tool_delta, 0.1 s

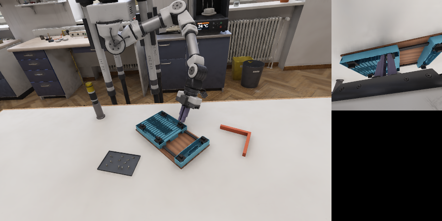R 33 520 647, -36 88 -31, 66 0 -75, 6. Base. Camera 573, -5 58 81, 100 8 0

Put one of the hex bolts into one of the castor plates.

R501500503500500500494
